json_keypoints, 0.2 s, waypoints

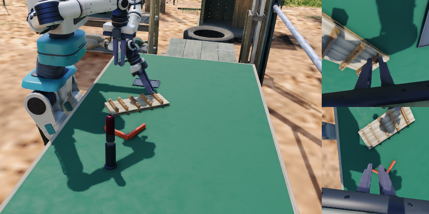R 400 -259 1047, 0 1 -100, 99 -11 0, 18. L 509 -5 807, 50 -5 -86, 9 100 0, 18. Base. Camera 729 -1654 1598, -9 88 -47, 99 13 6
{"right": {"points": [399.4, -260.2, 1167.0, 380.7, -257.3, 1047.0, 418.5, -261.5, 1047.0]}, "left": {"points": [448.6, 0.4, 910.4, 510.8, 13.5, 806.8, 507.3, -24.3, 806.9]}, "base": [0.0, 0.0, 0.000]}

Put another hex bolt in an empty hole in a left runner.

{"right": {"points": [399.6, -260.0, 1166.9, 380.9, -257.1, 1046.8, 418.7, -261.3, 1046.9]}, "left": {"points": [449.3, 1.0, 915.8, 511.6, 14.2, 812.3, 508.1, -23.6, 812.4]}}
